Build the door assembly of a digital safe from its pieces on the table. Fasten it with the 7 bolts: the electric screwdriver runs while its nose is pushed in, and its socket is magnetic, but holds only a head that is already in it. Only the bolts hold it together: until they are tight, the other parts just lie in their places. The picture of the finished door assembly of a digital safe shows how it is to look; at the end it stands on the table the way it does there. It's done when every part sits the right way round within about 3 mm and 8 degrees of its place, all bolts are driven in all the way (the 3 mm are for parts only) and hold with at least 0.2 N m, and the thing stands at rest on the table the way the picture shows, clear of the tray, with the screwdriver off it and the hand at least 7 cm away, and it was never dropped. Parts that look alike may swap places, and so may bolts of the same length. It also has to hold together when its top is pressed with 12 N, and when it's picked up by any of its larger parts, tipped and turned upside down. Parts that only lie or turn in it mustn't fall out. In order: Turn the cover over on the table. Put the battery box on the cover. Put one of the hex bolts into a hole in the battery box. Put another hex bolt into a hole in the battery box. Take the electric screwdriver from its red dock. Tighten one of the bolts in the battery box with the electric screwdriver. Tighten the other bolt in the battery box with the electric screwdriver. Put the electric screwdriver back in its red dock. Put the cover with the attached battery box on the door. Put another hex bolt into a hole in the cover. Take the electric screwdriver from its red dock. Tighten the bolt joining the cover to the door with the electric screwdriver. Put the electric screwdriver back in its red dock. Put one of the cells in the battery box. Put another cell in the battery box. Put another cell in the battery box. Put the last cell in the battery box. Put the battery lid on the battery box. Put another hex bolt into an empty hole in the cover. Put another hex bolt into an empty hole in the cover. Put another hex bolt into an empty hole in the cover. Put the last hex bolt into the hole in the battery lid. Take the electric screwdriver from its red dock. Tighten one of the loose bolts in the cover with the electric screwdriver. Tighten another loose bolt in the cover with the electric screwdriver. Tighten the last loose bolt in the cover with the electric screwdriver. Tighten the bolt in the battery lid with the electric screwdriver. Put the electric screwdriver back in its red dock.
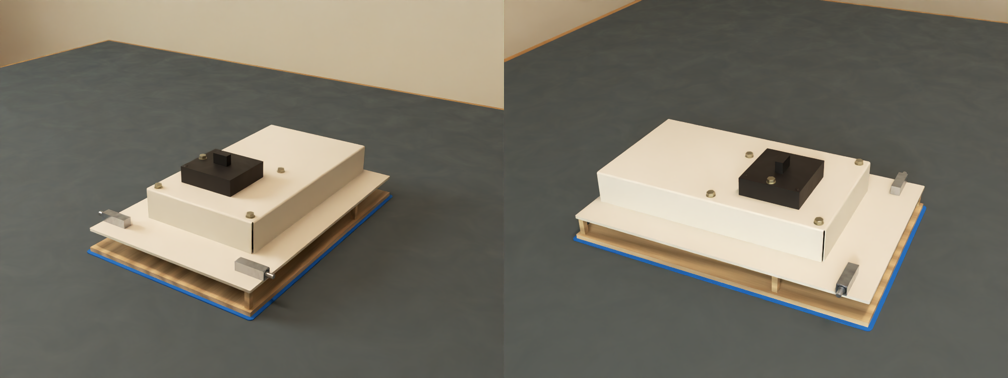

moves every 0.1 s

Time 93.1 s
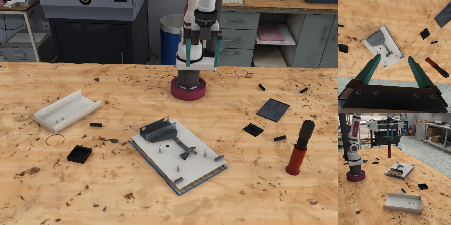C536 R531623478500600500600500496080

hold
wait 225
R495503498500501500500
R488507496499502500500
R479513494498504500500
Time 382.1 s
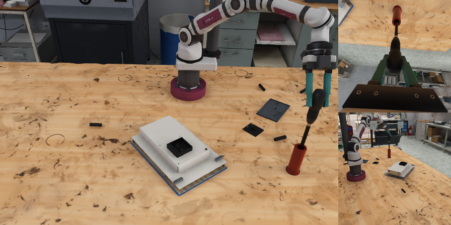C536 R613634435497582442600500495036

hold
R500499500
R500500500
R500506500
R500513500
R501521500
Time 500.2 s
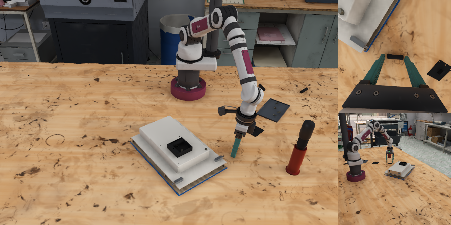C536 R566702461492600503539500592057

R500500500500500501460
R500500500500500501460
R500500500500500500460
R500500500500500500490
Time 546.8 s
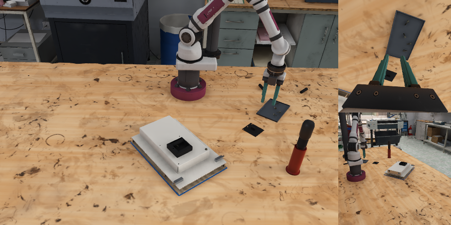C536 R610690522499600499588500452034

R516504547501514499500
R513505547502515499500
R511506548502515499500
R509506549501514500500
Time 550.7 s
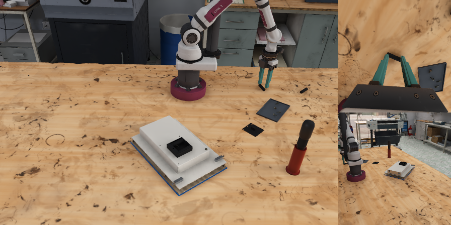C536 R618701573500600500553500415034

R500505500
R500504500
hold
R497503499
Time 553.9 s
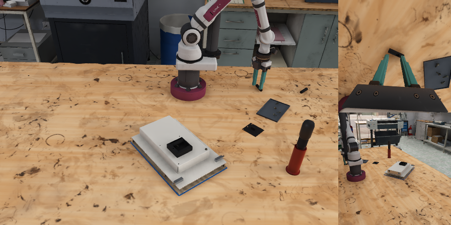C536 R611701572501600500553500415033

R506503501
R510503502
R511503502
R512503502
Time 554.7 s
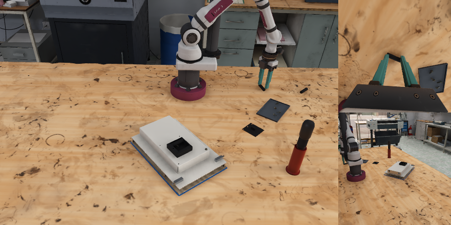C536 R618701573500600501553501415034

R500501499
R500500499
R500499500
R501497500
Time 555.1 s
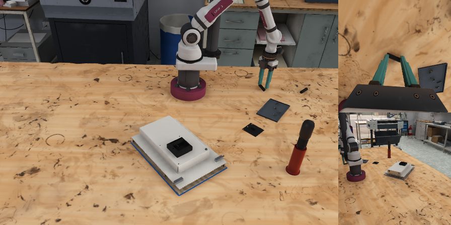C536 R618701573500600501553500415034

R501493500
R500491500
R499490500
R500492500
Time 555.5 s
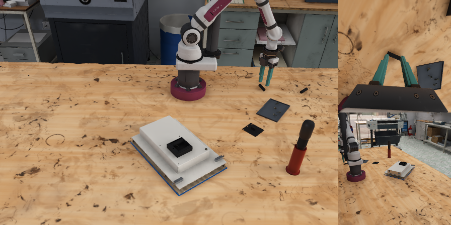C536 R618697573500600501553500415034

R500496500
hold
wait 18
R500500500500500500523
R500500500500503500500
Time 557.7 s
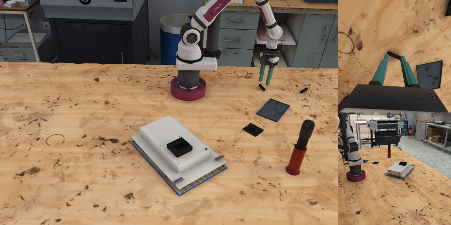C536 R618697573500600500553500415038

R500501500500507501500
R499502499500512501500
R498502499499515501500
R497501500499516500500
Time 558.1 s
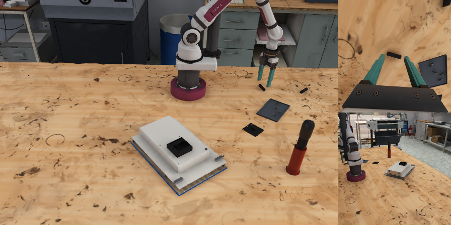C536 R618697573499600500539500408057

R498502500500515500500
R498503499500511501500
R499504499500508501500
R499507500
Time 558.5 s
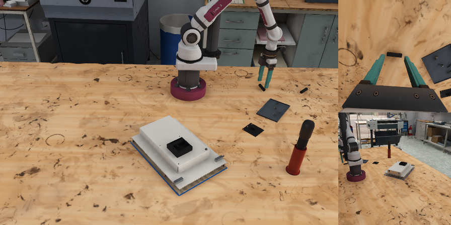C536 R617698573498600500522500403057

R500509501
R500508501
R500506500
R499504500
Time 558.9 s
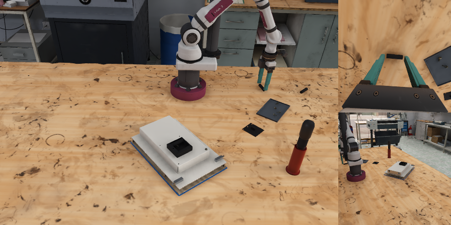C536 R617702573498600500522500402057

hold
hold
R500500500500500500460
R500500500500500500460
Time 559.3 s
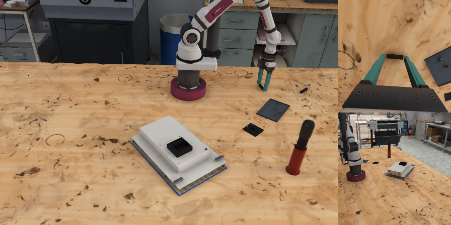C536 R617702573498600500522500402051

R500500500500500500460
R500500500500500500490
R500500500500500500490
R500500500500500500490
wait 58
R500499500
R500493500
R499485499
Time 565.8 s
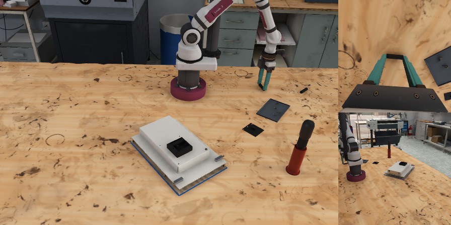C536 R617702573498600500522500402048

R500482488500503500500
R501484474500506500500
R500488462500508500500
R498492455499509501500
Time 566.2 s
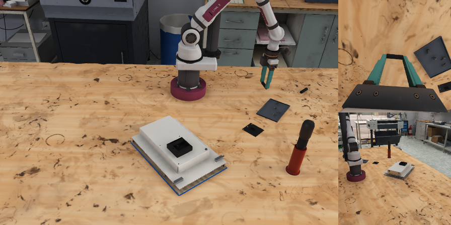C536 R617695566499600501516501401048

R496494451498510501500
R494494450498510500500
R491494450499510500500
R488493450499510501500
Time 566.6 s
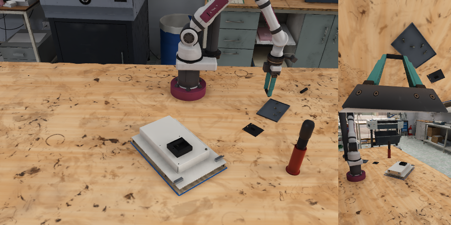C536 R614692543499600502500502400048

R485492450498511501500
R482492452498510500500
R480493453499510500500
R478493453499510501500
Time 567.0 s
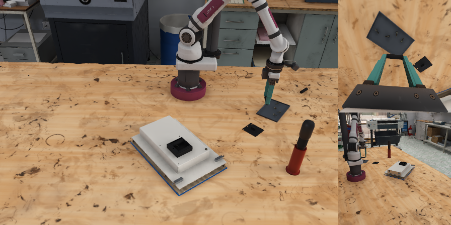C536 R607689525499600501486501401048

R477492454498510501500
R476492455498510501500
R473492457499510501500
R471493458499510501500
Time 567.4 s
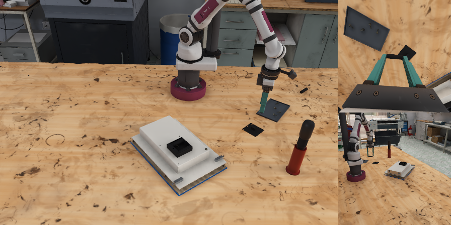C536 R596685504499600502470501405048

R468493460499510501500
R466494462499509501500
R464494465499509501500
R464494466499510502500
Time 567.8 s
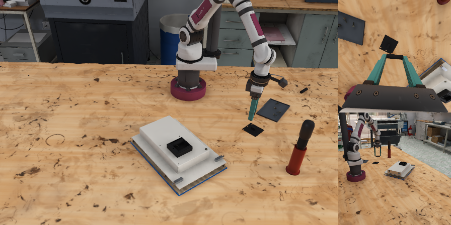C536 R581682488500600502457501410048

R463494468499510502500
R461494469499509501500
R458493471499509501500
R457493473500509501500
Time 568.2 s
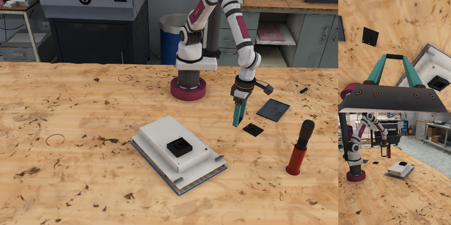C536 R565679475499600502444501417048

R456494475500509501500
R455495475499509501500
R454495477499509502500
R453495480499509502500
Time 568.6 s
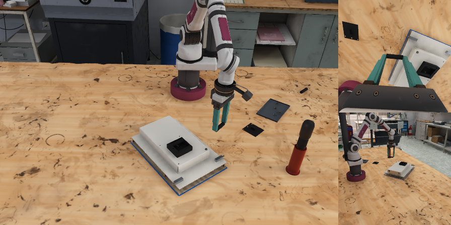C536 R545676465499600502434501425048

R453494483500509501500
R453493485500509501500
R452493488500508501500
R450494490500508501500
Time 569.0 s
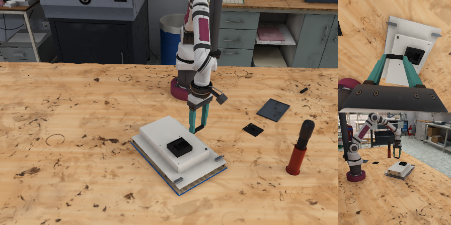C536 R525673460500600502425501434048

R453495493500508501500
R458496495500507502500
R471502496499505502500
R485508498
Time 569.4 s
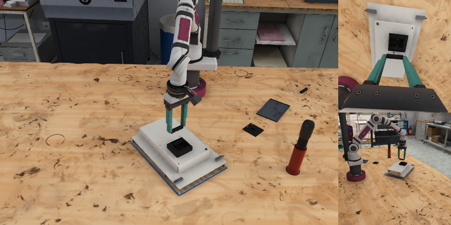C536 R509672457499600502418500442048

R495508499
R499504499
hold
hold
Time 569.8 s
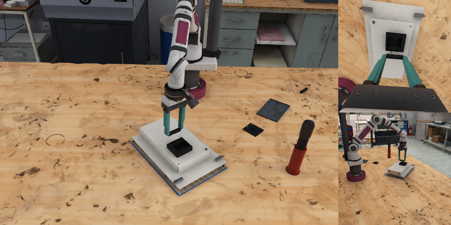C536 R507674457498600502418499443048

hold
R499500500
hold
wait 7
R503502497
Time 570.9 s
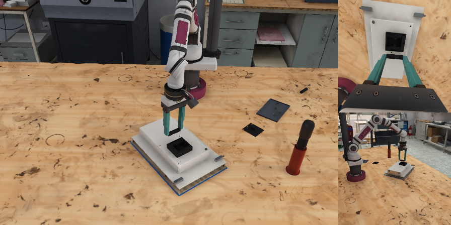C536 R507674457498600502418499443048

R508504489501500500500
R511506483
R513509480
R511511483500499500500
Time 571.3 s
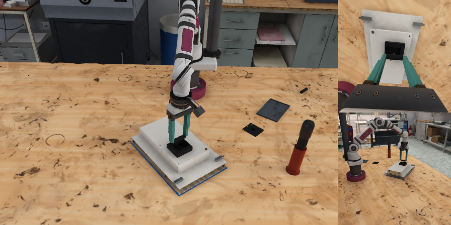C536 R512678450498600504418500443048

R506512490
R502511496
R501508499
R500505500
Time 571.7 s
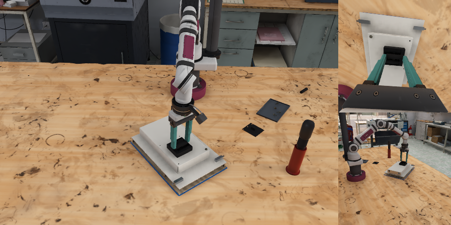C536 R513682448498600503419500442048

R500503500
R499502500
hold
hold
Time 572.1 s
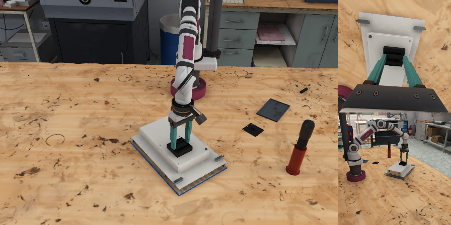C536 R513682448498600503419500442048

hold
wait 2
R500502500
hold
hold
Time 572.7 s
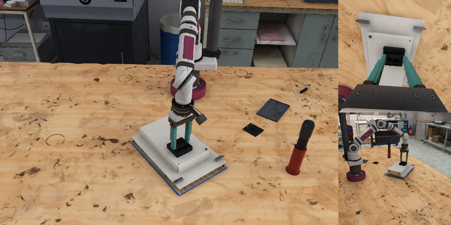C536 R513682448498600503419500442048

hold
hold
hold
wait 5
R500502500499500501500
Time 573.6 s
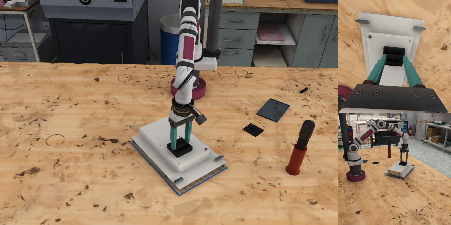C536 R513682448498600503418500442048

R500500501497500503500
R501499501496500505500
R502500501496500506500
R502500501498500505500
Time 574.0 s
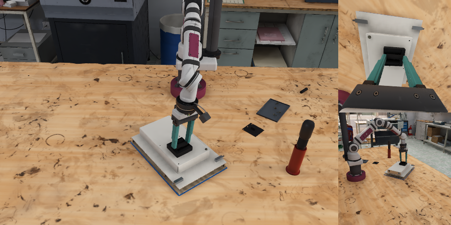C536 R513682449490599497419491442048

R502500502499500502500
R502500502
R502501502
R502501501501500499500
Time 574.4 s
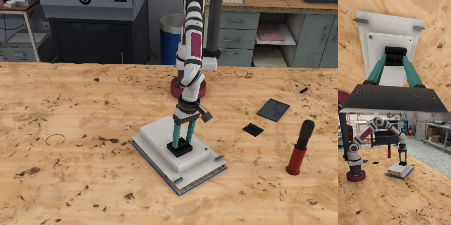C536 R514682449490599497419490442048

R501501501503500496500
R500502500504500494500
R500503500504500494500
R500503500503500496500
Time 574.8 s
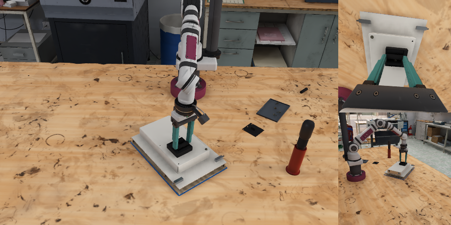C536 R514683449497600502418499442048

R500502500
R499502500
R499502499
hold
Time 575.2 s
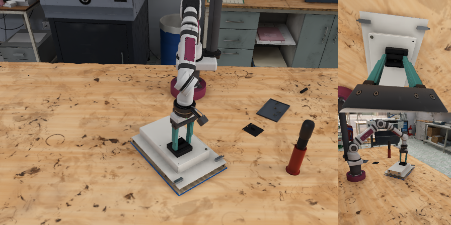C536 R514684449498600503418500442048

R499501500
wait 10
R500499499
hold
hold
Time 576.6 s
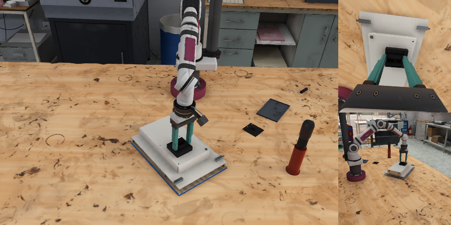C536 R514684449498600503418500442048

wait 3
R500499500500500500514
R500499500500500500506
hold
hold
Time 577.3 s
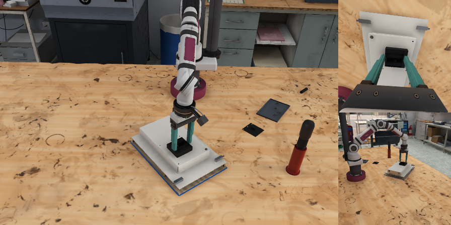C536 R514684449498600503418500442054

hold
hold
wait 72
R500496500
R501488499
